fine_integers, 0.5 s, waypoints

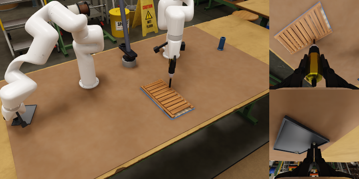R 170 -785 32, -45 -13 -89, 26 -97 0, 2. L 389 60 208, 0 1 -100, -87 50 1, 33. Camera 1213 -668 900, -67 39 -64, 51 86 -1
17044,-78506,3208,29604,3912,-7295,187,38870,6001,20758,-15673,27184,223,3329

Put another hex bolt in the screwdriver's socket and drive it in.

17390,-77648,3894,29605,3917,-7301,0,38765,6071,20313,-15663,27179,180,0
